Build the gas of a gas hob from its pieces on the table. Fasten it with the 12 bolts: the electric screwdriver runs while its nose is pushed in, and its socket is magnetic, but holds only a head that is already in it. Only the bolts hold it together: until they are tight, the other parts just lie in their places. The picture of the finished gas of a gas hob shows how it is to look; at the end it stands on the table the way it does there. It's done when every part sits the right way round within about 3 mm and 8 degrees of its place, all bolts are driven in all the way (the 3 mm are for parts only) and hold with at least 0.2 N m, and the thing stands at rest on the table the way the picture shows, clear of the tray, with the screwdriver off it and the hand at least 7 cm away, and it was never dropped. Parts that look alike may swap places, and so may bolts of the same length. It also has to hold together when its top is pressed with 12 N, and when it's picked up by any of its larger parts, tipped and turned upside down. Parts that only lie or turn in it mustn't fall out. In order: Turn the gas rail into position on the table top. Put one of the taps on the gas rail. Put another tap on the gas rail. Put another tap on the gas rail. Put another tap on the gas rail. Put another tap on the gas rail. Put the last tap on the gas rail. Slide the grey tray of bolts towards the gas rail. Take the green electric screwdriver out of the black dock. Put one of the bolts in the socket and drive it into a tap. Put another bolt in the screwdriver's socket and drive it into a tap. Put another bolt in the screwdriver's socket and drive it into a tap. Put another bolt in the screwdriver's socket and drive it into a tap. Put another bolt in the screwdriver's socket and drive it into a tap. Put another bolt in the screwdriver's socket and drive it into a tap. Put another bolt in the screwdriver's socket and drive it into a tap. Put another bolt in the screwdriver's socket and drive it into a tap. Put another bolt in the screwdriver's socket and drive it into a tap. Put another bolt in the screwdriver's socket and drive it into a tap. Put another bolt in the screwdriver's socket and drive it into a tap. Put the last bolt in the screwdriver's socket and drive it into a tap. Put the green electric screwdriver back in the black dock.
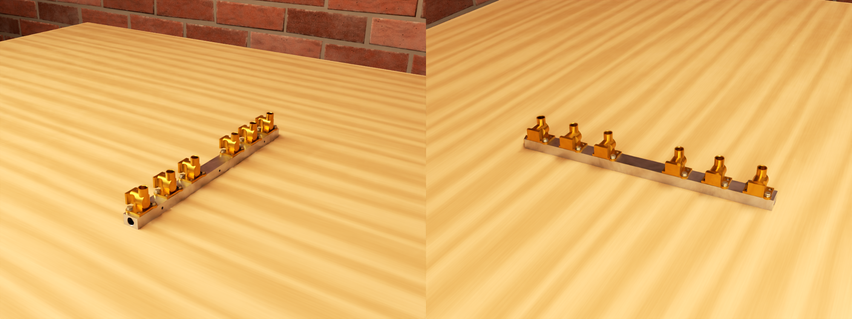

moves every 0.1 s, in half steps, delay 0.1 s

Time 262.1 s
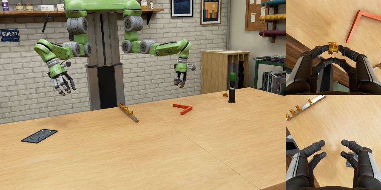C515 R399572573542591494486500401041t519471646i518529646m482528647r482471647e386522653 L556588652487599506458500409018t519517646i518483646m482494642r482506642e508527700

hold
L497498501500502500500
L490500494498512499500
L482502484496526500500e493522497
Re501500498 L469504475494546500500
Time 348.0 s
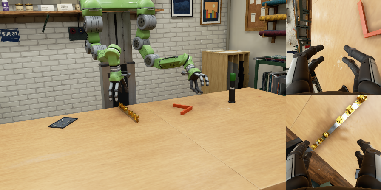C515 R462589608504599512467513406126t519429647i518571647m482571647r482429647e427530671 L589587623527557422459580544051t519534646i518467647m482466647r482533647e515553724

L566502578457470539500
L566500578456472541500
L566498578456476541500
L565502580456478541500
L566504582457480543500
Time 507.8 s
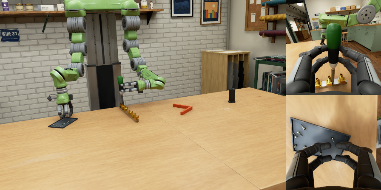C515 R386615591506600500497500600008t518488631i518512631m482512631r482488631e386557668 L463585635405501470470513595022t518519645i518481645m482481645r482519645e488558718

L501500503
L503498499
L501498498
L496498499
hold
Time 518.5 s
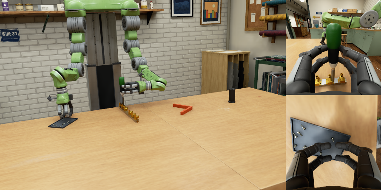C515 R386615591506600500497500600008t518488631i518512631m482512631r482488631e386557668 L465586632405500470470501595022t519519645i518481645m482481645r482519645e491557714

L499510504i499544472m499543472r499455471
L501510503i499544472m499543472r499455471
L500510504i499544472m499543472r499455471
L500510504i499544472m499543472r499455471
L499508504503500499500i499544472m499543472r499455471
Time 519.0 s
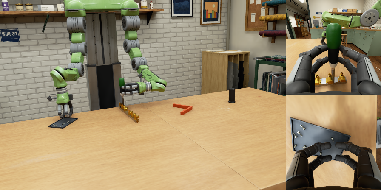C515 R386615591506600500497501600008t518488631i518512631m482512631r482488631e386557668 L465587632405500470470502595022t519519645i518481645m482481645r482519645e491557714

Li499544472m499543472r499455471
L499508504i499544472m499543472r499455471
L500508504i499544472m499543472r499455471
L500508504i499544472m499543472r499455471
Li499544472m499543472r499455471
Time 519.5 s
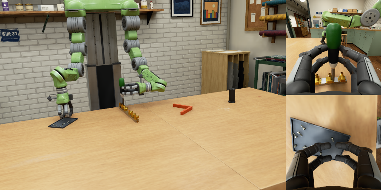C515 R386615591506600500497500600008t518488631i518512631m482512631r482488631e386557668 L465588632405500470470501595022t519519645i518481645m482481645r482519645e491557713

Li499544472m499543472r499455471
Li499544472m499543472r499455471
L500508504i499544472m499543472r499455471
Li499544472m499543472r499455471
Li499544472m499543472r499455471
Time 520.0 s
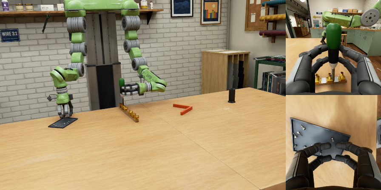C515 R386615591506600500497500600008t518488631i518512631m482512631r482488631e386557668 L465588632405500470470501595022t519519645i518481645m482481645r482519645e491557713

Li499544472m499543472r499455471
L500508504i499544472m499543472r499455471
hold
hold
hold
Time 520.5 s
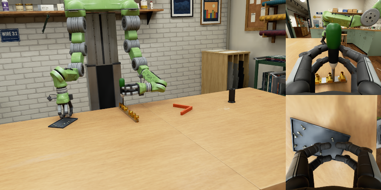C515 R386615591506600500497500600008t518488631i518512631m482512631r482488631e386557668 L465588632405500470470501595022t519519645i518481645m482481645r482519645e491557713

hold
L499508504
L498508506
L498508506
hold
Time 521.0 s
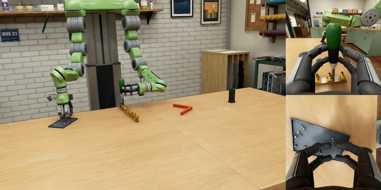C515 R386615591506600500497500600008t518488631i518512631m482512631r482488631e386557668 L465588632405500470470501595022t519519645i518481645m482481645r482519645e491557713

L499508504
L500508504
L500508504
L500508504t499470484
hold
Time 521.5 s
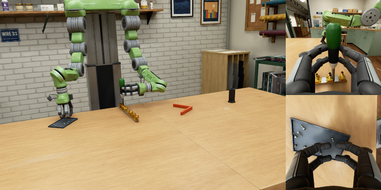C515 R386615591506600500497500600008t518488631i518512631m482512631r482488631e386557668 L465589632405500470470501595022t519519645i518481645m482482645r482519645e491557713

hold
hold
hold
hold
hold
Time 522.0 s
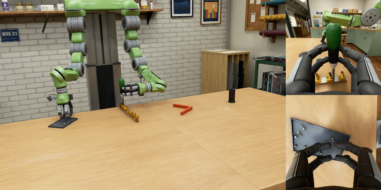C515 R386615591506600500497500600008t518488631i518512631m482512631r482488631e386557668 L465589632405500470470501595022t518520645i518482645m482482645r482520646e491557713

Li500543474m500542474r500454470
Lt500467482i500538479m500538479r500452468
Li500536480m500536480r500451466
Lt500466481i500538478m500538478
Lt500468482i500540476m500540476r500453468
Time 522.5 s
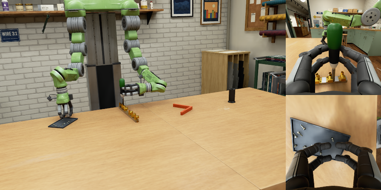C515 R386615591506600500497501600008t518488631i518512631m482512631r482488631e386557668 L465589632405500470470501595022t518520645i518482644m482482644r482520646e491557713

Lt500468483i500541476
Li500542475m500541475
hold
hold
hold
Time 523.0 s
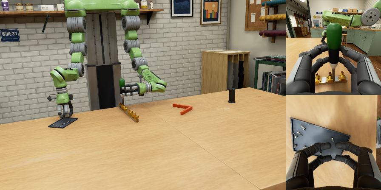C515 R386615591506600500497500600008t518488631i518512631m482512631r482488631e386557668 L465589632405500470470501595022t519520645i518482644m482482644r482520646e491557713

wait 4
Lm500541476
hold
hold
hold
Lm500542474
Li500544473
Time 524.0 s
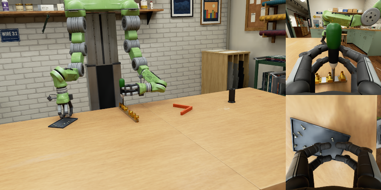C515 R386615591506600500497500600008t518488631i518512631m482512631r482488631e386557668 L465589632405500470470501595022t519519645i518481645m482481645r482519646e491557713

Lm500543473
hold
hold
hold
hold
hold
